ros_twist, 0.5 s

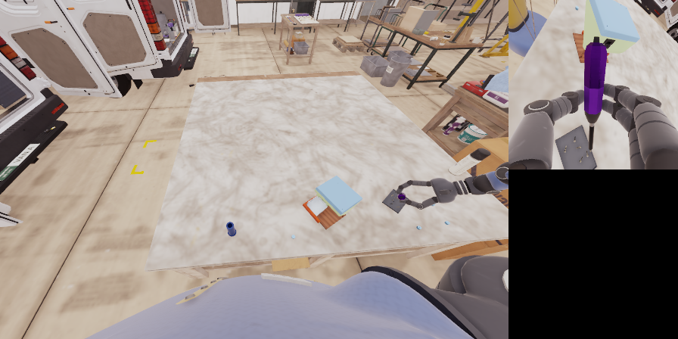R 503 -777 203, 25 65 -71, 90 12 42, 23, tips 0 -23 176, 15 22 178, -15 23 177. Base. Head -4 51. Camera 129 -18 949, 62 -4 -78, -7 -100 -1

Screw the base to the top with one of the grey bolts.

twist: {linear: {x: -0.011, y: 0.166, z: 0.152}, angular: {x: 0.37, y: 0.23, z: 0.13}}
gripper: {position: 0.008}
thumb: {thumb_x: 0.000, thumb_y: 0.000, thumb_z: 0.000}
index: {index_x: 0.000, index_y: 0.000, index_z: 0.000}
middle: {middle_x: 0.000, middle_y: 0.000, middle_z: 0.000}
cmd_vel: {linear: {x: 0.000, y: 0.000}, angular: {z: 0.000}}
head: {pan: 0.00, tilt: 0.00}
